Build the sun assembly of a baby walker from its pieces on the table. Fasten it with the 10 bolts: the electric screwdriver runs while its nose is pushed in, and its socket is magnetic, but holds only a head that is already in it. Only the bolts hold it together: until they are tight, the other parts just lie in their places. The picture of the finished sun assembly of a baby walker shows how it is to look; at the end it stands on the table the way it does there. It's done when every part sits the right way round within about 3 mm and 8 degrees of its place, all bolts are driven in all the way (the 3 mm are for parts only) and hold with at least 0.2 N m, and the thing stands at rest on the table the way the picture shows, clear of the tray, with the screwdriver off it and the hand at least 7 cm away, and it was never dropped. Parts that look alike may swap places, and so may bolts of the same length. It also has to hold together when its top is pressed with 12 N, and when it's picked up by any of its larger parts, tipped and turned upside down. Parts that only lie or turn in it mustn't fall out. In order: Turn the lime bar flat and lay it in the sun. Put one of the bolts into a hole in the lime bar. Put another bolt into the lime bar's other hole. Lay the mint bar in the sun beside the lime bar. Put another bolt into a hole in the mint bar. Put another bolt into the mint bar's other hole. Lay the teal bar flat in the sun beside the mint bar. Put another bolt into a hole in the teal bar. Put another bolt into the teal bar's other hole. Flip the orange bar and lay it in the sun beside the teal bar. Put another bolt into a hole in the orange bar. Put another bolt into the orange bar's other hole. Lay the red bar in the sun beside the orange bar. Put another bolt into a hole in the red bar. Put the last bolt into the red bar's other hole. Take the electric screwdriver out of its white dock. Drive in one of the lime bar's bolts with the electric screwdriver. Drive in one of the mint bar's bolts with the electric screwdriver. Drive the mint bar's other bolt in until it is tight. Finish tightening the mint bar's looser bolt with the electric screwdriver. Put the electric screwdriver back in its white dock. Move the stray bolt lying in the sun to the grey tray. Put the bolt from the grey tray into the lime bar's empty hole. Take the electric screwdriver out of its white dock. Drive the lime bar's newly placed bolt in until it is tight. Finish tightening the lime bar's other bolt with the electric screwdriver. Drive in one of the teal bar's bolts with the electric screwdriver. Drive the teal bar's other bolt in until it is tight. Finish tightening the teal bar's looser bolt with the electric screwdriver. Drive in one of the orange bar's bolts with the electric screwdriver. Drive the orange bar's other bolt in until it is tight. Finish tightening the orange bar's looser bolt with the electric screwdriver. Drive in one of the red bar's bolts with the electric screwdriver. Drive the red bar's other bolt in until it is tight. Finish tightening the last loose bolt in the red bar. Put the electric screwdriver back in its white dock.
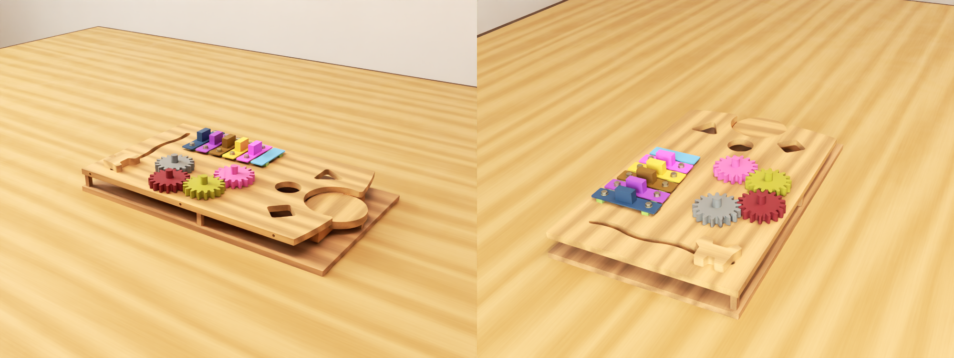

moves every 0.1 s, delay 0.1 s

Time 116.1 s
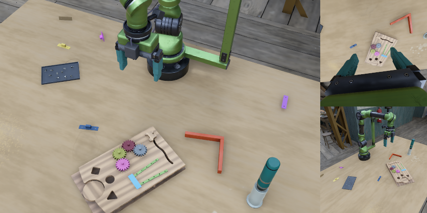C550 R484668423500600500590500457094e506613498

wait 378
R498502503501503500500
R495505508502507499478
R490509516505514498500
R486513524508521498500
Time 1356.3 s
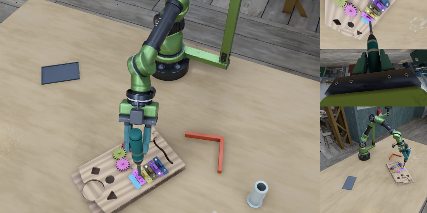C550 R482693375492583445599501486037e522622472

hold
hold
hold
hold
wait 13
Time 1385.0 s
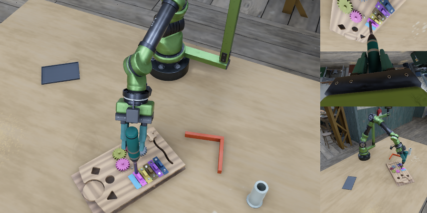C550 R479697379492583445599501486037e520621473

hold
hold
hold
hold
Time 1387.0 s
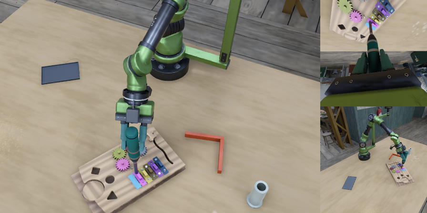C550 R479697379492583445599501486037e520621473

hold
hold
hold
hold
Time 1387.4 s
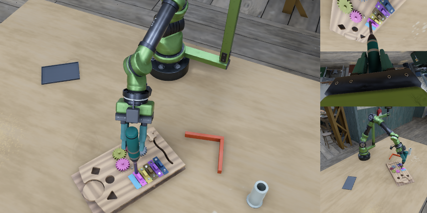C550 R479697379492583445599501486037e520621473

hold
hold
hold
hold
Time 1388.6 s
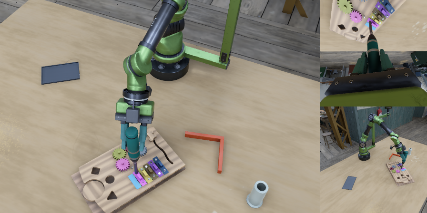C550 R479697379492583445599501486037e520621473

hold
hold
R500500500
R500501499
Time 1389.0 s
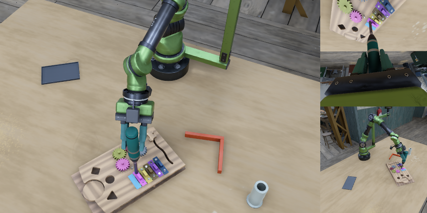C550 R479697379492583445599501486037e520621473

hold
hold
hold
R500500501
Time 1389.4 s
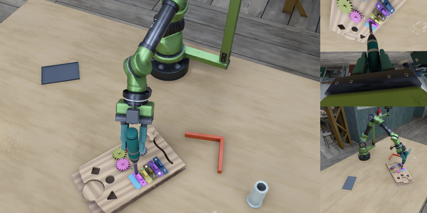C550 R479698379492583445599501486037e520621473

hold
R500500501
hold
hold
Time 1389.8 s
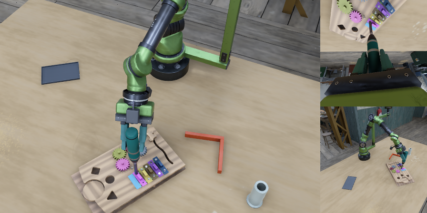C550 R479698379492583445599501486037e520621473

hold
hold
hold
hold
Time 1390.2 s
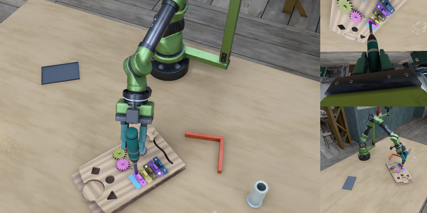C550 R479698379492583445599501486037e520621473

hold
hold
hold
hold
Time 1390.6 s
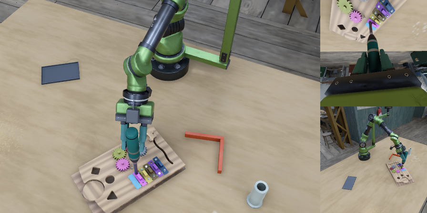C550 R479698379492583445599501486037e520621473

hold
hold
hold
hold
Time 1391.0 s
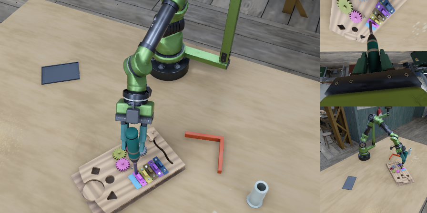C550 R479698379492583445599501486037e520621473

hold
hold
hold
hold
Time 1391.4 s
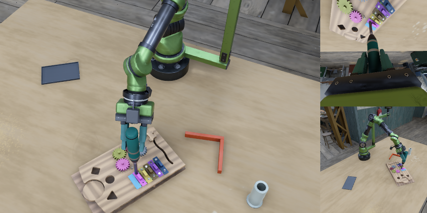C550 R479698379492583445599501486037e520621473

hold
hold
hold
hold
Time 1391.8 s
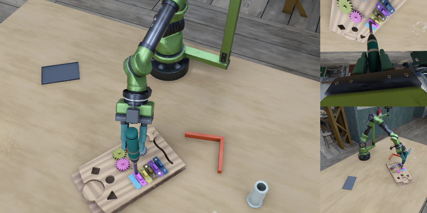C550 R479698379492583445599501486037e520621473

hold
hold
hold
hold
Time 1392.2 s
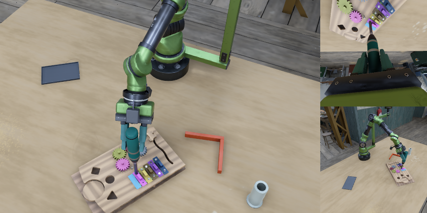C550 R479698379492583445599501486037e520621473

hold
hold
hold
hold
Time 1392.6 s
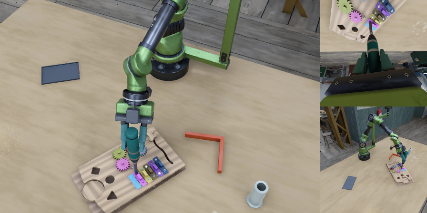C550 R479698379492583445599501486037e520621473

hold
hold
hold
hold
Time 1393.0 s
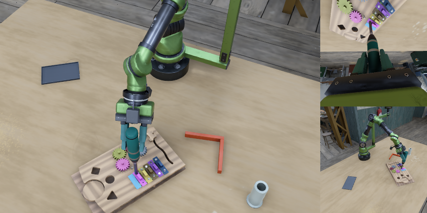C550 R479698379492583445599501486037e520621473

hold
hold
hold
hold
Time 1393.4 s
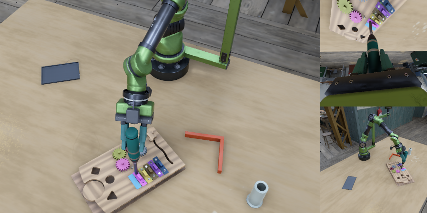C550 R479698379492583445599501486037e520621473

hold
hold
R502500500
hold
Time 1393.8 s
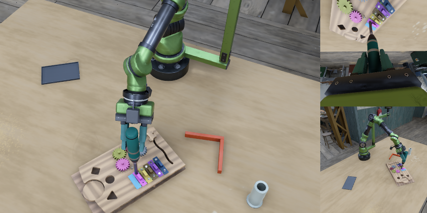C550 R479698379492583445599501486037e520621473

R500500501
R498500501
R499500499
R500500498
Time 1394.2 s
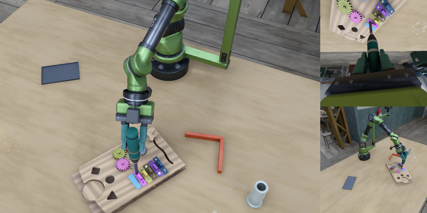C550 R479698379492583445599500486037e520621473

R502500500
R501500502
R499500501
R498500500
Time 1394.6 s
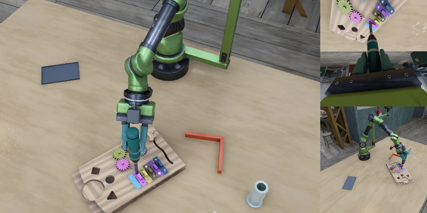C550 R479698379491583445599501486037e521621473

R500500498
R501499499
R501499502
R500499503
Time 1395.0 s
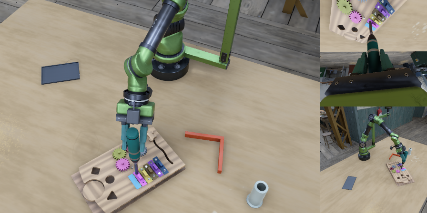C550 R479698379491583445599501486037e521621473

R499499501e496499501
R499500499
hold
hold
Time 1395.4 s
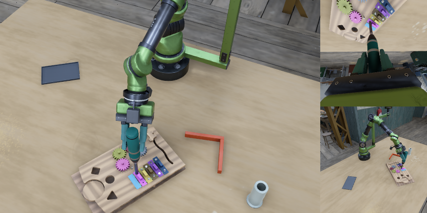C550 R479698379492583445599500486037e520620474

hold
hold
hold
hold
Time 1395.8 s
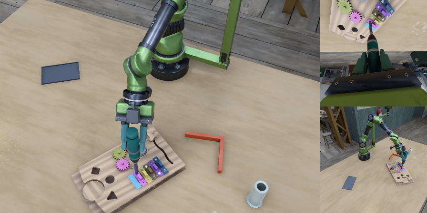C550 R479698379492583445599500486037e520620473

hold
hold
hold
hold
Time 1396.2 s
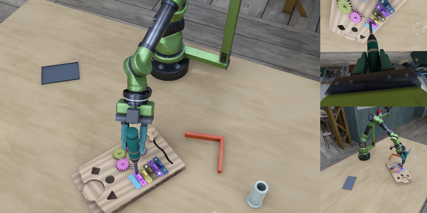C550 R479698379492583445599500486037e520620473

hold
hold
hold
hold
